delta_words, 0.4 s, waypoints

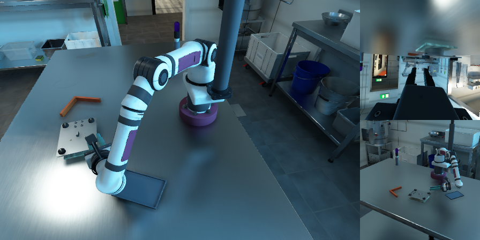R -294 506 449, -52 27 81, -85 -3 -53, 20. Camera 588, 0 68 73, 100 0 0

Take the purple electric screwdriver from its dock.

R right 49 up 32 away 128 tipnear 14 cw 25 tipright 4 open 36
